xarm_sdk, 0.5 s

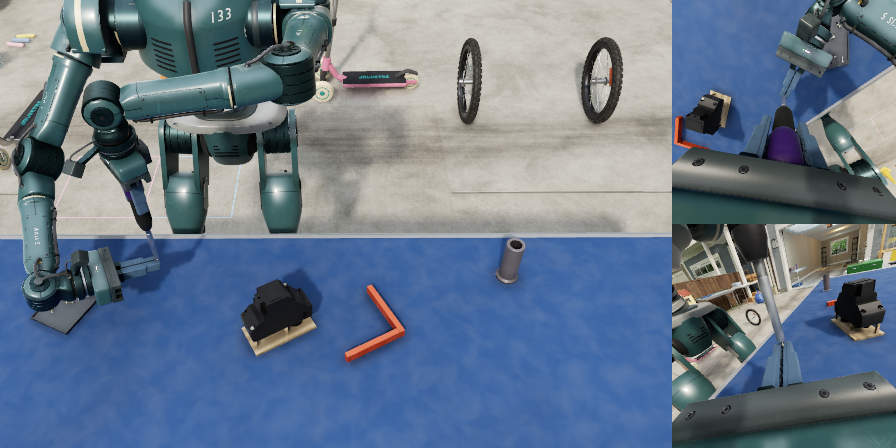R 441 -88 103, -45 88 -15, 89 45 0, 2. L 437 -81 276, 1 0 -100, -79 -62 -1, 35. Base. Camera 1233 290 1035, -69 -1 -72, 0 100 -1
right.set_servo_cartesian([441.1, -88.0, 103.2, 179.2, -81.5, 117.8])
right.set_gripper_position(12)
left.set_servo_cartesian([436.6, -81.0, 275.5, -179.6, 0.0, -52.0])
left.set_gripper_position(272)
base.move(0.0, 0.0, 0.0)

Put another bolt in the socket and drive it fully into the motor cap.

right.set_servo_cartesian([441.1, -87.9, 103.3, 179.8, -81.4, 117.2])
right.set_gripper_position(74)
left.set_servo_cartesian([436.7, -81.0, 276.3, -179.4, -0.2, -51.9])
left.set_gripper_position(0)
